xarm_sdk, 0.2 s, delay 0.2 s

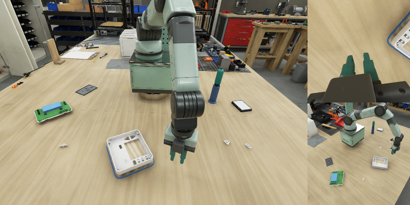R 543 104 75, -2 1 -100, -31 -95 0, 22. Camera 887 24 534, -82 -2 -57, -4 100 2
arm.set_servo_cartesian([542.7, 104.0, 75.2, -179.8, 1.0, -18.0])
arm.set_gripper_position(201)

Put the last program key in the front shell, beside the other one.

arm.set_servo_cartesian([528.9, 201.0, 73.7, -179.1, 0.7, 11.4])
